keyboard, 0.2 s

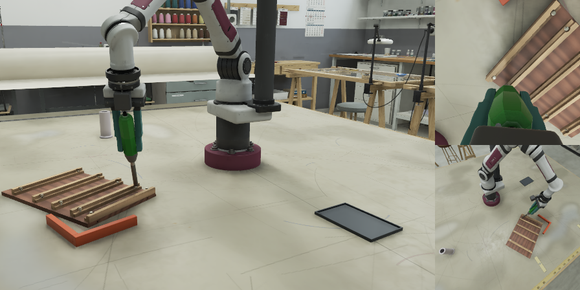R -192 241 883, -1 98 19, -100 0 -3, 29. Camera 379, 0 26 97, 100 0 0

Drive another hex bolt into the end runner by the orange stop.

> r6 s1 e1 x29
